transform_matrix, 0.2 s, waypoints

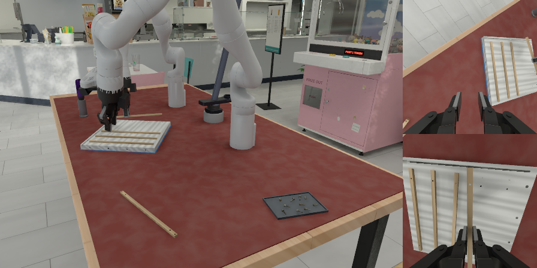R 430 -21 101, 0 16 -99, -46 -88 -14, 8. L 557 292 169, 0 -39 -92, -61 -73 31, 30. Camera 730 1251 489, -44 -82 -36, -88 47 0
right matrix: 0.889 -0.459 -0.002 0.430 -0.453 -0.878 0.155 -0.021 -0.073 -0.137 -0.988 0.101; gripper: 0.008
left matrix: 0.790 -0.613 0.003 0.557 -0.563 -0.728 -0.391 0.292 0.242 0.307 -0.921 0.169; gripper: 0.030

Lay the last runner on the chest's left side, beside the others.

right matrix: 0.845 -0.535 -0.001 0.426 -0.534 -0.845 0.031 -0.023 -0.017 -0.026 -1.000 0.079; gripper: 0.000
left matrix: 0.684 -0.729 0.002 0.562 -0.696 -0.654 -0.297 0.335 0.217 0.202 -0.955 0.151
